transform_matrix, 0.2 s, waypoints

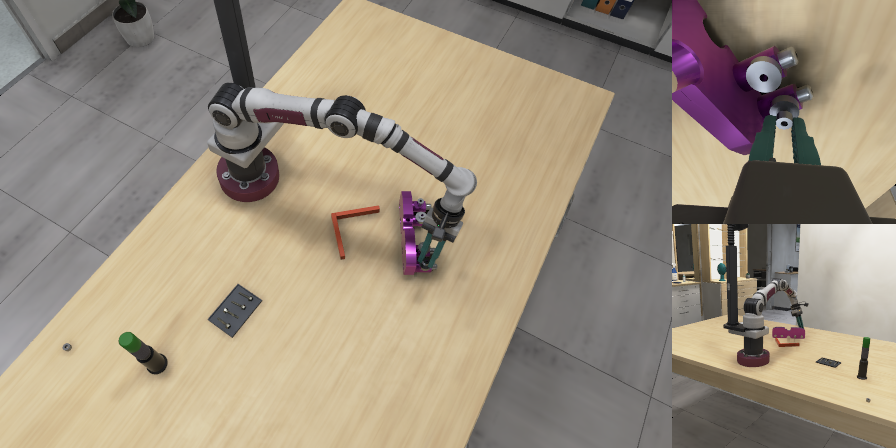R 551 -9 57, 0 -35 -94, 100 0 0, 16. Camera 629 -577 1158, -25 43 -87, 86 51 0
matrix: 0.000 1.000 0.001 0.551 0.935 0.000 -0.354 -0.009 -0.354 0.001 -0.935 0.057; gripper: 0.016

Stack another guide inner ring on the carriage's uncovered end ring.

matrix: 0.000 1.000 0.003 0.551 0.935 0.001 -0.354 -0.008 -0.354 0.003 -0.935 0.052; gripper: 0.000
